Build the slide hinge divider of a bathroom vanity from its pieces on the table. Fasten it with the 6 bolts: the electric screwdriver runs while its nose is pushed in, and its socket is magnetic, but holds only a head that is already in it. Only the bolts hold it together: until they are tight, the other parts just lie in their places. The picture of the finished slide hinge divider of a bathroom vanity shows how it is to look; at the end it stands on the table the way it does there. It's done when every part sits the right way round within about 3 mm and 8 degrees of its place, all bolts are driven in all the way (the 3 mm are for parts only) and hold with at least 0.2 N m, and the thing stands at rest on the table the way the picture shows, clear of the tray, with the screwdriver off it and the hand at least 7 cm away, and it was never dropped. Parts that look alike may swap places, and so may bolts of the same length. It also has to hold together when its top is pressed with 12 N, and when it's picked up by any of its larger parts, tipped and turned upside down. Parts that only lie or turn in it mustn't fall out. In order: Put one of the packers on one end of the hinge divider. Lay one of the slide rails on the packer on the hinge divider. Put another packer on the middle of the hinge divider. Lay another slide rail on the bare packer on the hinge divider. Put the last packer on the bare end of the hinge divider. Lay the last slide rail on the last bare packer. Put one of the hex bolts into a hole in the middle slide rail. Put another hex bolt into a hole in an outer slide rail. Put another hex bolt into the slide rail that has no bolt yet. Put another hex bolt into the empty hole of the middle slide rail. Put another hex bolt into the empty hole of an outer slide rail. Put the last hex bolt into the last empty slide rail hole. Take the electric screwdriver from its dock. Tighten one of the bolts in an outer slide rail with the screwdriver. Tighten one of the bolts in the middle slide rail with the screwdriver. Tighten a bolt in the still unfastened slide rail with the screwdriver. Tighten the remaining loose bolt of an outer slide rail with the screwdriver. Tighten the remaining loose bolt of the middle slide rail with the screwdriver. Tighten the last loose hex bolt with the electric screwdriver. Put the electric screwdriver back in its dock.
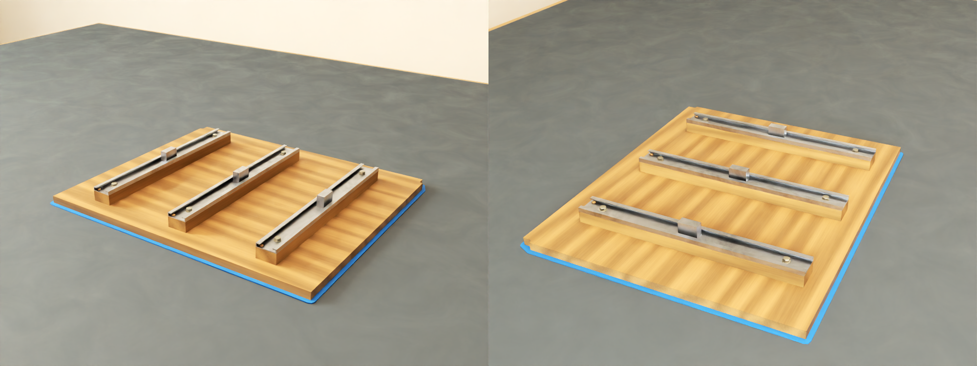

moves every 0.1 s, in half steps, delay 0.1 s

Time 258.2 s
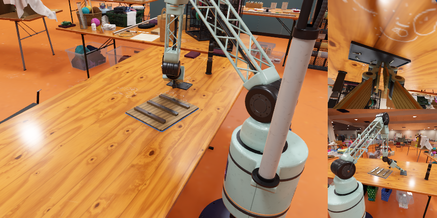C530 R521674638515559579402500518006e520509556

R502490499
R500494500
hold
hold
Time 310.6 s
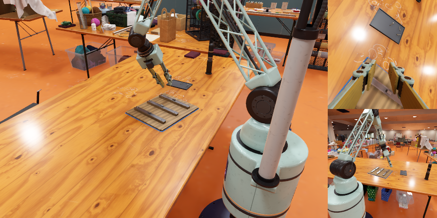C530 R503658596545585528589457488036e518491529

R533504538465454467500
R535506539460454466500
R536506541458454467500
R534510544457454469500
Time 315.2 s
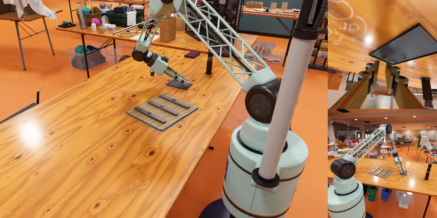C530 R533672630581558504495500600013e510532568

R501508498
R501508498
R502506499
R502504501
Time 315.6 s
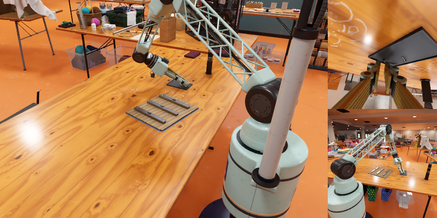C530 R533674630581558505494500600012e509533569

R501502502
R499504502
hold
R500504500
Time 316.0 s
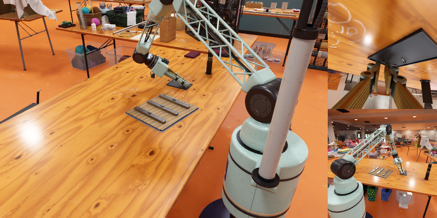C530 R533675630581558505494500600012e509534569

R499504498
R499504498
R500500500
R500500500
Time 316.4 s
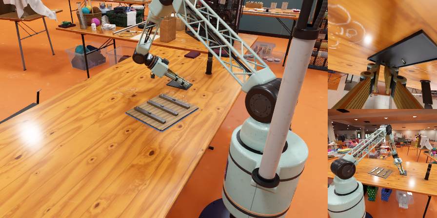C530 R533675630581558505494500600012e509534569

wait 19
R499500498500500500494
R498502499500500500494
R498502501500500500488
R498498501
hold
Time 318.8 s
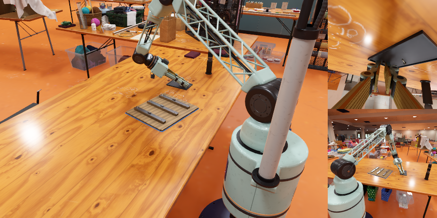C530 R533675630581558505494500600012e509534569

R500504500
R502502499
R502498499
R502494499
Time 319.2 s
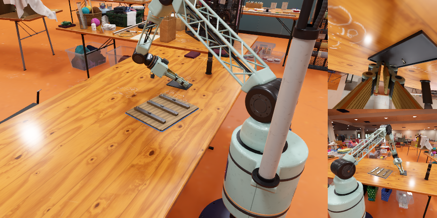C530 R533675630581558505494500600006e509534569

R500488500
R500486500
R498488501
R498492501
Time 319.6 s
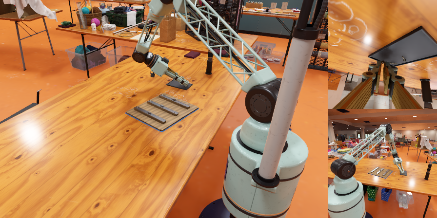C530 R533673630581559505494500600006e510532568

hold
hold
hold
hold
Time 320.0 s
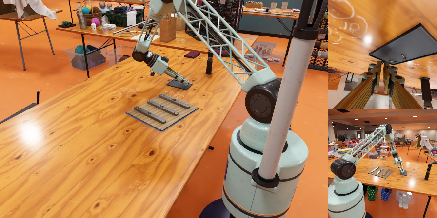C530 R533672630581558505494500600006e510532568

hold
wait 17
R498488494499498502500
R496470487495498506500
R493458462488496516500
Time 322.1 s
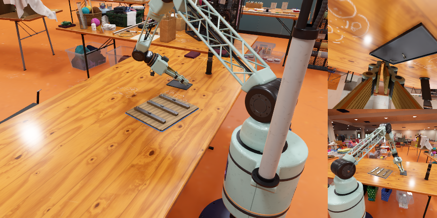C530 R532669628580560505493501600006e511528566

R489458436479494527500
R489462417474492537500
R488472412469492543500
R485478410468490545500
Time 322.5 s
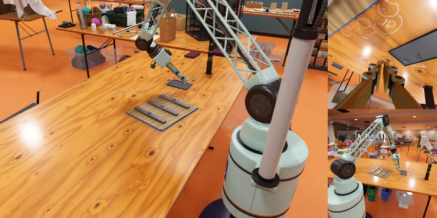C530 R530661612564577501482514597006e522506553

R481484410468490545500
R482486407468488547500
R481488405469488549500
R481486405472486551500
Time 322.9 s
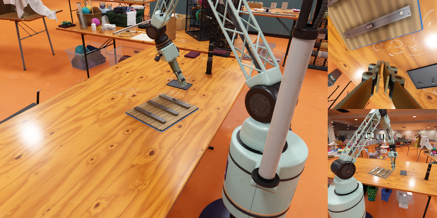C530 R527659595542590491466524591006e533492544

R481488405473484550500
R483490409475486549500
R480492414479486546500
R481494418480486544500
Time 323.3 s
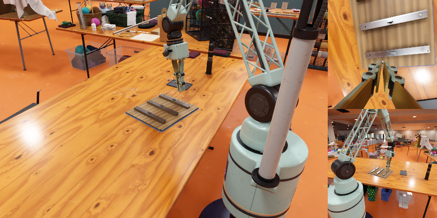C530 R523657574512597480447523581006e548479534

R481500424482486543500
R485506429484486543500
R485510431487488540500
R486514433491490538500
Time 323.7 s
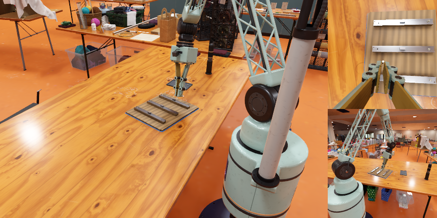C530 R519658556484594470431511571006e558475531

R488516441492490534500
R492516461493492525500
R495512478495496516500
R498506492
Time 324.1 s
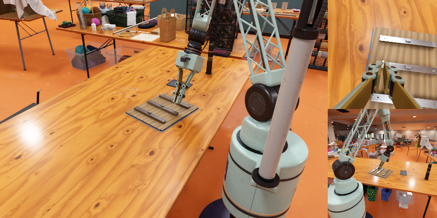C530 R517662546469588465426501567006e561476536

hold
R500502500
hold
hold
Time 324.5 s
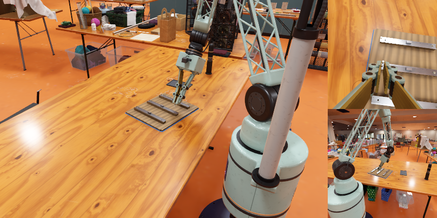C530 R517662546469588464426501567006e561477537

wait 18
R500502500
R500508500
R500512500
R501514502
